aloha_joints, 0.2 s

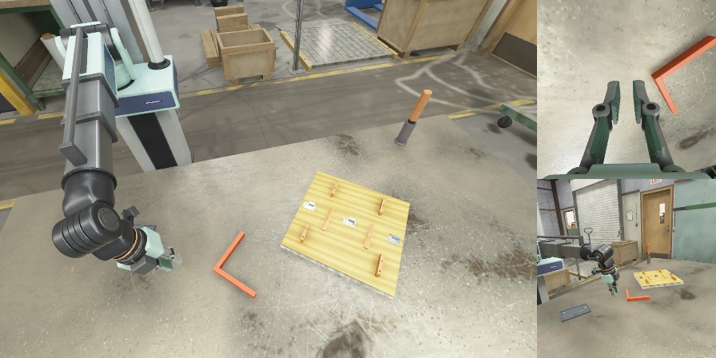R joints -8 88 134 134 16 -89 -6, 758 169 96, -6 27 -96, -23 93 28, 15. Torso joints 605. Base. Camera 1030 342 670, -61 16 -77, 26 96 -1
[-0.145, 1.543, 0.134, 0.134, 0.288, -1.556, -0.105, 0.16, 0.605, 0.000, 0.000, 0.000]

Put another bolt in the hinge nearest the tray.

[-0.062, 1.513, 0.122, 0.122, 0.471, -1.591, 0.131, 0.16, 0.605, 0.000, 0.000, 0.000]
